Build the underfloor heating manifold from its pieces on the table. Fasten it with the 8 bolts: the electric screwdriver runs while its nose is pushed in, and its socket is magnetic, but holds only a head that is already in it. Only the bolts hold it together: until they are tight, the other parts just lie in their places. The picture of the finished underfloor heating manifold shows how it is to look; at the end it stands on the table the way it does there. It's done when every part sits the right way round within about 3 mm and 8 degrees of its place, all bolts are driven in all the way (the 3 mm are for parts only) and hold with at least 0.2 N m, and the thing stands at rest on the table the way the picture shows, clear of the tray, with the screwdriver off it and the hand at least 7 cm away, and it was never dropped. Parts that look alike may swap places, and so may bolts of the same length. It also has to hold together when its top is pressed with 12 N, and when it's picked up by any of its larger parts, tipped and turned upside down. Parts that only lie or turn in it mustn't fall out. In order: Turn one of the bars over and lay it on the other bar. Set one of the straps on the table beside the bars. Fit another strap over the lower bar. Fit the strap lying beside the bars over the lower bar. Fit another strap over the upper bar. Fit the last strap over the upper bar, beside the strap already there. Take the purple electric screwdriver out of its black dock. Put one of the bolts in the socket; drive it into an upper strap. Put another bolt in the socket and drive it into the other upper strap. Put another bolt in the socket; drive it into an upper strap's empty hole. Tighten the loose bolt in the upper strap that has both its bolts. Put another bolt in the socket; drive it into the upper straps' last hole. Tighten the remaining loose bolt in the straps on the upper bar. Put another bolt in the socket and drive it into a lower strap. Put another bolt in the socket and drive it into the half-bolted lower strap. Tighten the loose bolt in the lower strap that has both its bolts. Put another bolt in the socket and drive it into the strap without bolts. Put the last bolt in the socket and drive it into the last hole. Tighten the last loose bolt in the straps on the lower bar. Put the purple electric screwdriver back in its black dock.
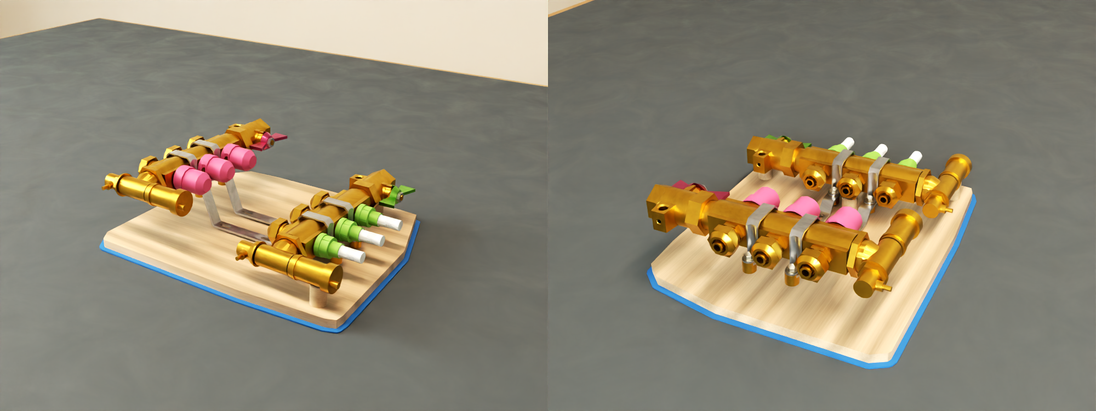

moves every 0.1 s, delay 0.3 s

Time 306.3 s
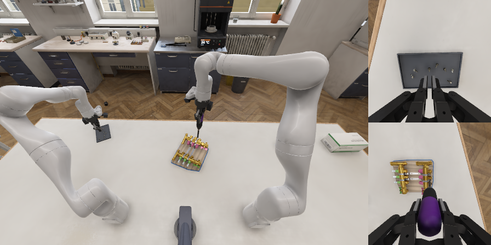C547 R521642391503600497545502589035e580544340 L349694417501600501541500409007e352576348

R500505500
R500505500
R500505501
R501504501
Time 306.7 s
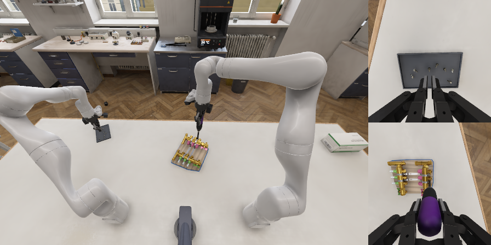C547 R521646391503600497545501589035e580545341 L349694417501600501541500409007e352576348

R501503501
R500502501
R500501501
hold
